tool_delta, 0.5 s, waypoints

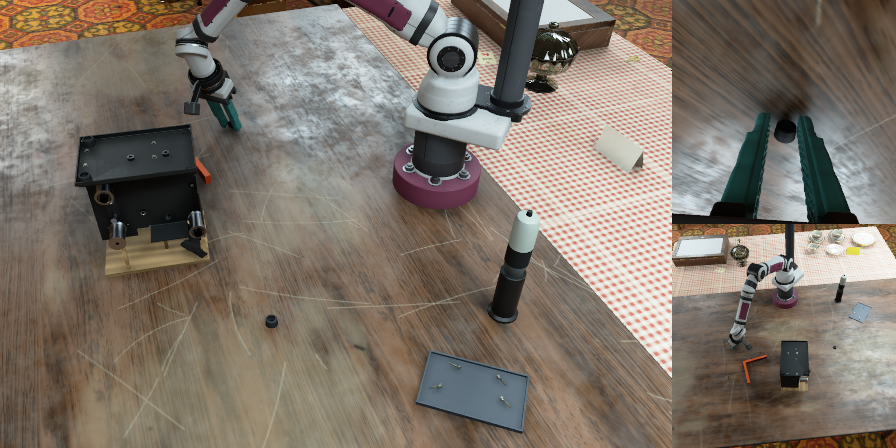R -225 778 1218, 16 93 34, -91 0 42, 23. Camera 795, 1 66 75, 100 -1 0

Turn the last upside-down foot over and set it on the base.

R504502499502500506489
